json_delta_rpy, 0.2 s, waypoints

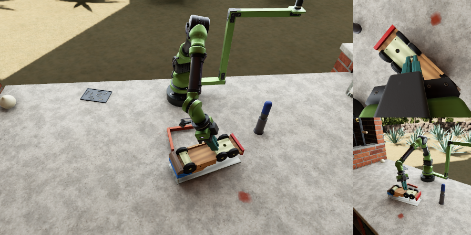R 449 87 884, 15 44 -89, 94 -34 -1, 6. Camera 1060 -115 1685, -70 6 -71, 7 100 1

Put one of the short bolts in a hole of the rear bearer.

{"arm": {"position": {"x": -0.1, "y": -1.0, "z": -3.0}, "rotation": {"roll": 0.0, "pitch": 0.1, "yaw": -0.1}, "grip": 0.00}}
